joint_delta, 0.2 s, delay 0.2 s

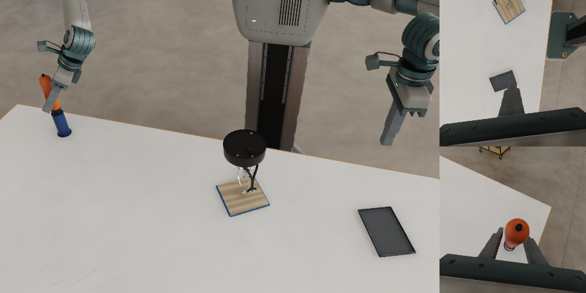R joints 84 89 -104 119 -135 83 -71, 451 -667 889, 20 -54 -82, -94 -34 0, 50. L joints 93 59 -82 114 -84 98 -24, 536 330 1029, 0 0 -100, -98 -18 0, 0. Torso joints 701. Base. Camera 1274 125 1626, -71 -19 -68, -26 97 -1

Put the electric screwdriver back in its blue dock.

R505504508514507516499515 B500500500
